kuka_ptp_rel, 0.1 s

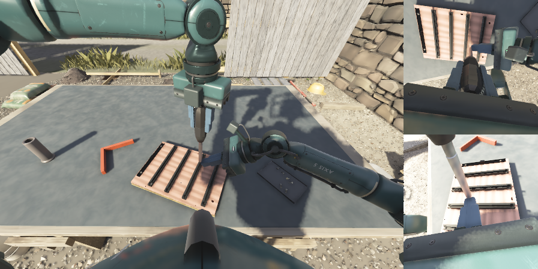R joints 46 46 -62 117 -95 45 -29, 403 -11 112, 12 83 -54, 99 -15 -1, 0. L joints 119 14 -101 95 118 -85 49, 407 2 266, 0 1 -100, -46 -89 -1, 30. Torso joints 332. Base. Head 0 43. Camera 112 0 505, 73 0 -68, 0 -100 0

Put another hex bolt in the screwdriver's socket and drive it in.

R: GRIP(0.2)
L: GRIP(0.0)
